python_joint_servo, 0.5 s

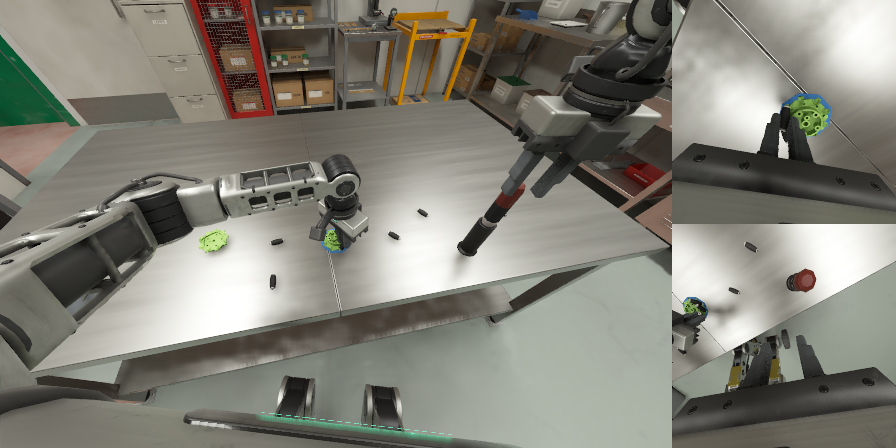R joints 106 59 -91 110 -78 99 -129, 405 -260 269, 0 0 -100, 0 -100 0, 34. L joints 64 17 -81 86 64 -85 26, 449 15 36, 5 -6 -100, 67 74 -1, 12. Torso joints 388. Base. Head 5 50. Camera 117 7 496, 64 6 -77, 9 -100 0
right.servo_j([1.857, 1.037, -1.596, 1.916, -1.360, 1.731, -2.248])
right.gripper.move(0.034)
left.servo_j([1.117, 0.288, -1.420, 1.505, 1.110, -1.477, 0.451])
left.gripper.move(0.012)
torso.move(0.388)
base.move(0.000, 0.000, 0.000)
head.move(0.088, 0.874)

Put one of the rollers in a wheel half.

left.servo_j([1.104, 0.312, -1.414, 1.535, 1.088, -1.440, 0.457])
left.gripper.move(0.007)
